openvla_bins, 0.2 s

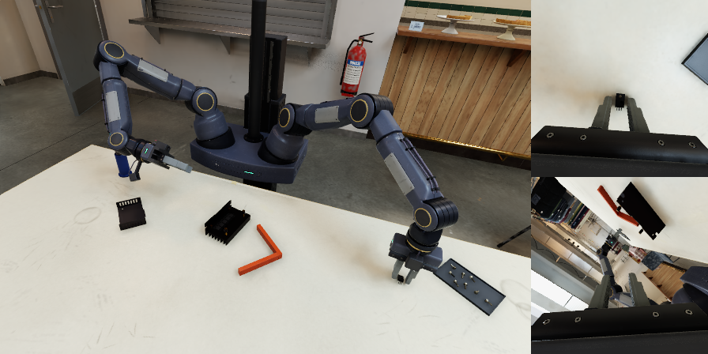R -243 -28 885, 92 35 -15, 9 17 98, 28. L 367 266 781, -7 82 57, 90 30 -32, 24. Base. Camera 1420, 6 -82 -57

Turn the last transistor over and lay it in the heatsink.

128 128 128 128 128 128 65 128 129 127 128 129 127 43 128 128 128
